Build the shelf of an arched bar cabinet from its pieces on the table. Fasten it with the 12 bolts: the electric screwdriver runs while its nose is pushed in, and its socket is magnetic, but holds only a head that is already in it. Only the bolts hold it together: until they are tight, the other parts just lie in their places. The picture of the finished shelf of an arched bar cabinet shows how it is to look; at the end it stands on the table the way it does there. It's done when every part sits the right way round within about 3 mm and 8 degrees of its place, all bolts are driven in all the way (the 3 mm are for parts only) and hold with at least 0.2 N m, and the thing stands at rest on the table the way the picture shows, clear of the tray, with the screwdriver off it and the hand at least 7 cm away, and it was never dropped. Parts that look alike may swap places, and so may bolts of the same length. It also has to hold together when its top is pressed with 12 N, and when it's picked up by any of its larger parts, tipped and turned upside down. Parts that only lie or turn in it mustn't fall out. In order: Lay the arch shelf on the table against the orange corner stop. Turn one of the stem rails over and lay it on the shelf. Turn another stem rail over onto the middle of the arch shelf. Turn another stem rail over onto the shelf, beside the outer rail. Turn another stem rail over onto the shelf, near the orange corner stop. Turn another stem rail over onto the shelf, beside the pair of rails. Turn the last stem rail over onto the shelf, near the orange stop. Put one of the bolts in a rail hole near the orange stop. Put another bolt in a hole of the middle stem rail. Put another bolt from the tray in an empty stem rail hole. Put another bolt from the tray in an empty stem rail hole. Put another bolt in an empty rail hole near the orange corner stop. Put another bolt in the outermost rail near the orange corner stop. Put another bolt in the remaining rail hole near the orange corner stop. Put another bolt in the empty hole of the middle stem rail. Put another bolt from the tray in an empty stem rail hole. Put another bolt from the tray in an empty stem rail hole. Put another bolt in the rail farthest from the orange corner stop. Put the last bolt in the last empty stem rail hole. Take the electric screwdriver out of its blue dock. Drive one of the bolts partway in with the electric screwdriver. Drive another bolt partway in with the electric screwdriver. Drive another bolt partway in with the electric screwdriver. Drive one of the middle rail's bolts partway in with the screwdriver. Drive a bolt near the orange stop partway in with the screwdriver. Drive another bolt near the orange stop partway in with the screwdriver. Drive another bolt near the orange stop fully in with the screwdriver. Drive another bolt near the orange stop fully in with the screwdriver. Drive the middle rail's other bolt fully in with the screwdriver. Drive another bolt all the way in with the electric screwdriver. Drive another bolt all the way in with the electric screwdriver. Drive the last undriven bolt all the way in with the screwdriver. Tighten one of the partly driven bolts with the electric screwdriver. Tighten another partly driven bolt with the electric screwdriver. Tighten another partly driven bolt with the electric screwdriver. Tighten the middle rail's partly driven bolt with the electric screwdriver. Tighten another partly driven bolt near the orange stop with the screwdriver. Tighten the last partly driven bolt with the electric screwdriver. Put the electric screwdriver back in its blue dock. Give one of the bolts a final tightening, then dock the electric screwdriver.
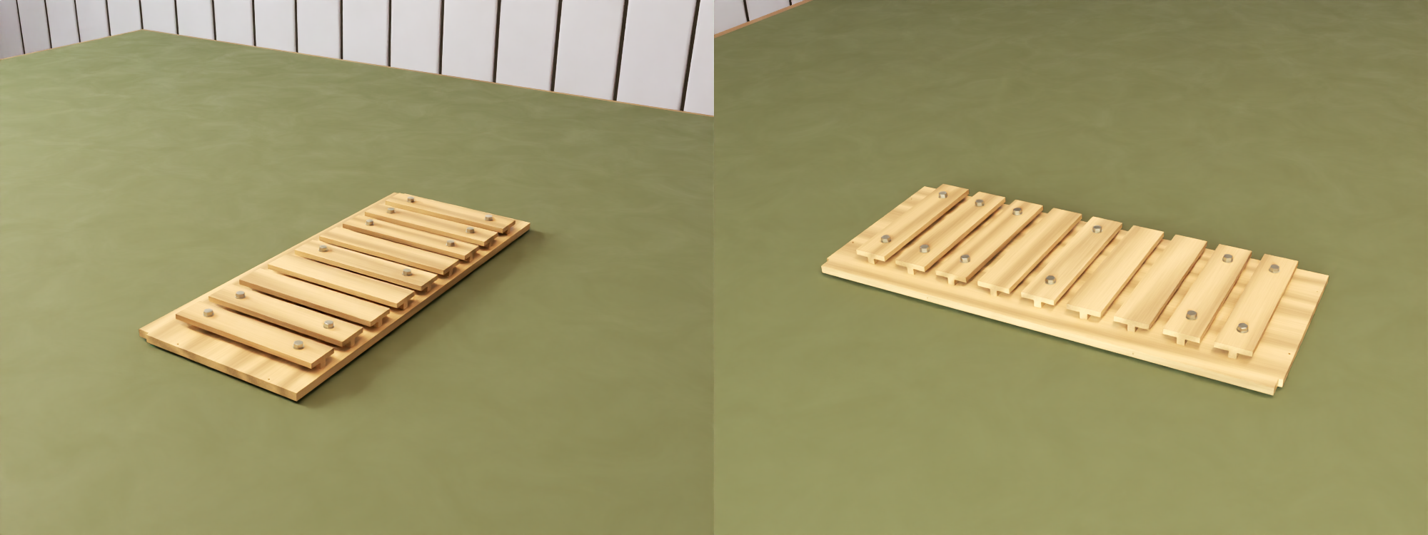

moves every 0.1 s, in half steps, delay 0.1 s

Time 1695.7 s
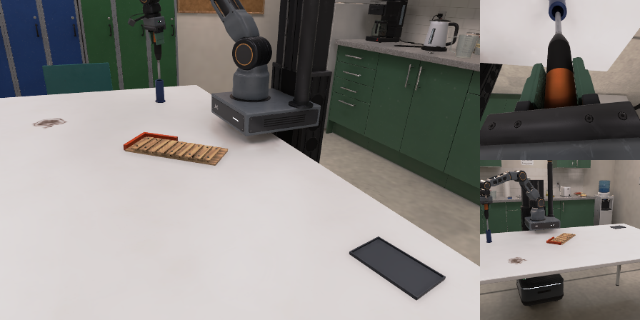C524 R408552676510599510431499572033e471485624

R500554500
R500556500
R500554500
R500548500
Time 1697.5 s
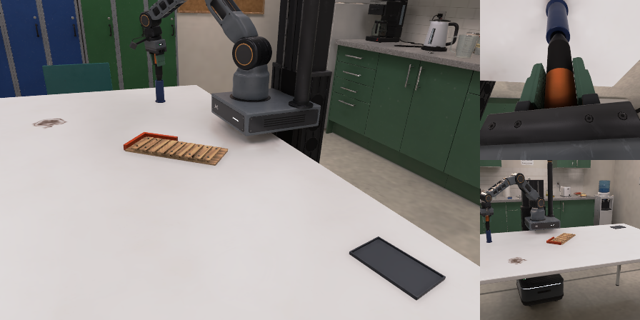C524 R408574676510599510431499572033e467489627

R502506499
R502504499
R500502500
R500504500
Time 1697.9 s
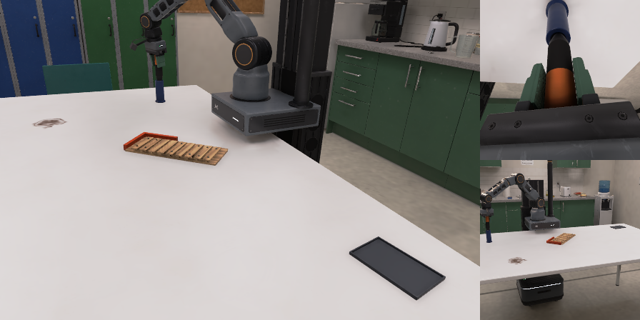C524 R408575676510599510431499572033e466490627

R500506500
R500506500
R500506500
R501506502
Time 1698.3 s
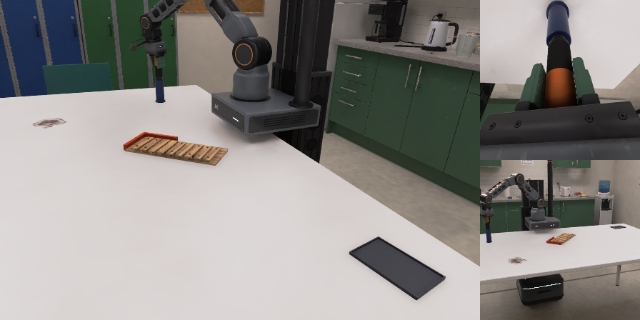C524 R408576675510599510431499572033e466490627

R500498500500500500500
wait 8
R501498502
R501500502502500499515
hold
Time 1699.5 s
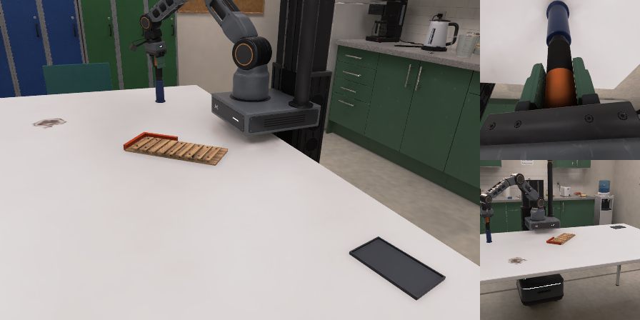C524 R408576675510599510431500572033e466490627

hold
hold
hold
hold
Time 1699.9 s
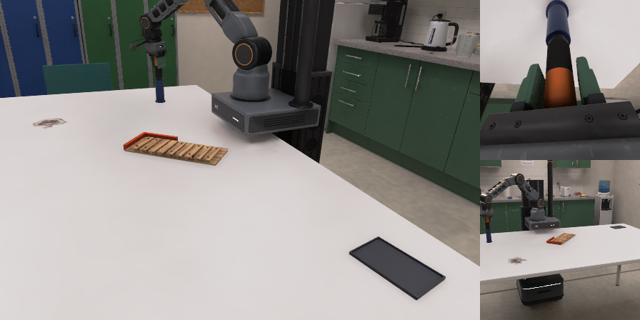C524 R408576676510599510431499572048e466490627

hold
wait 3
R500498500
R502494499
R502484499
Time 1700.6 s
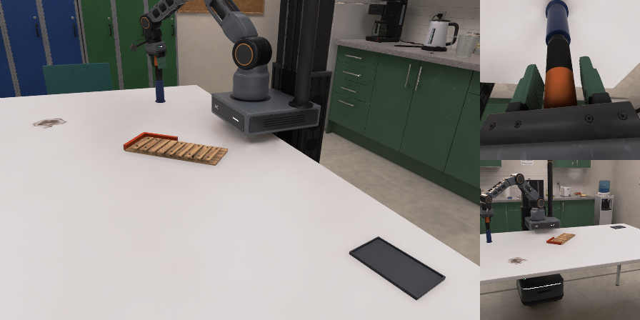C524 R408576676510599511431499572048e466490627

R500472500
R498458501
R500448500
R500446500
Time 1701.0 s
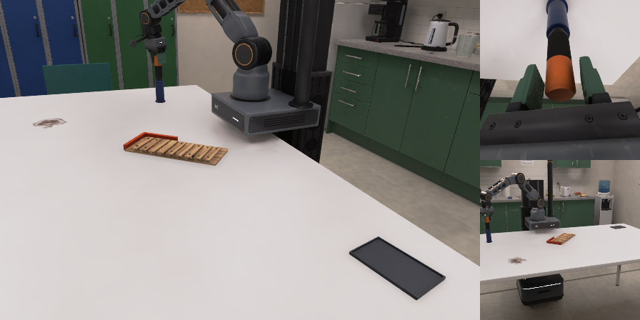C524 R408568676510599511430499572048e469487625

R500450500
R500460500
R500472500
R500484500
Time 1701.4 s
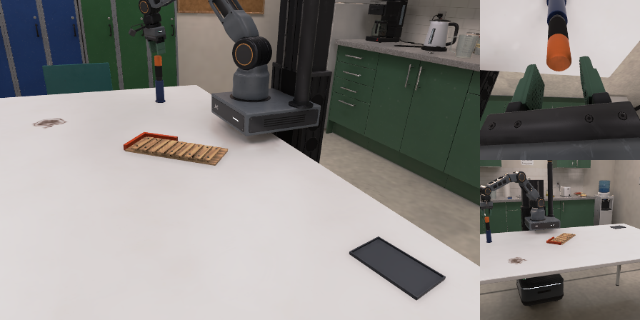C524 R408559676510599511431499572048e470485624

R500494500
hold
hold
R500500500
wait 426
R500502500
R501506502499502498500
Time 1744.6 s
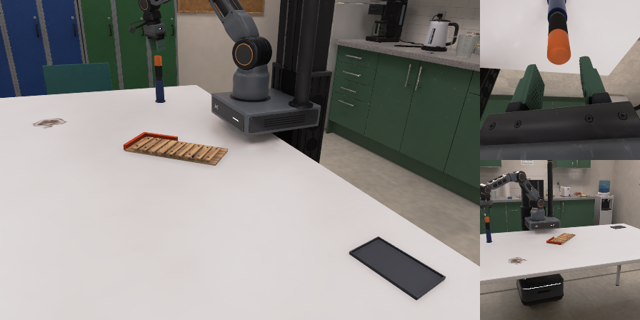C524 R408557676510599511431499572048e470485624

R501510504501502498500
hold
hold
hold
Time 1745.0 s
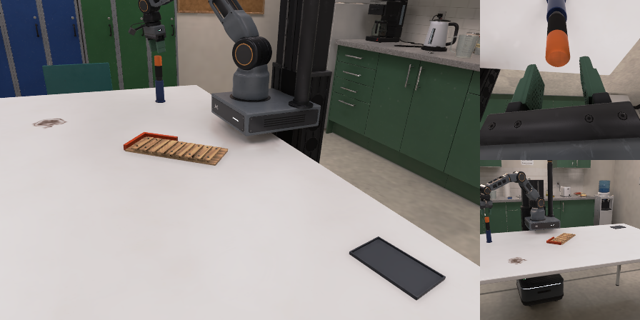C524 R408559676511599511431500572048e470486624

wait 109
R500502500
R500506500
R499512498
R499518498
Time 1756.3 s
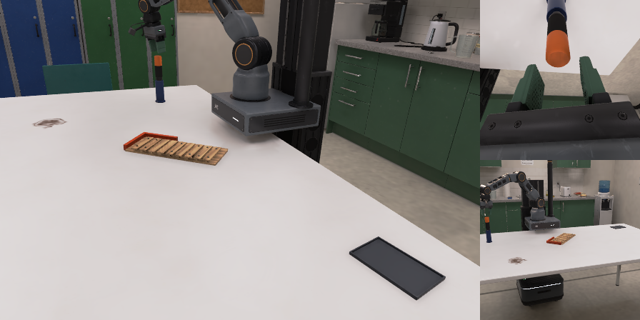C524 R408560676511599511431500573048e470486625

R499522498
R500526500
R500530500
R500534500
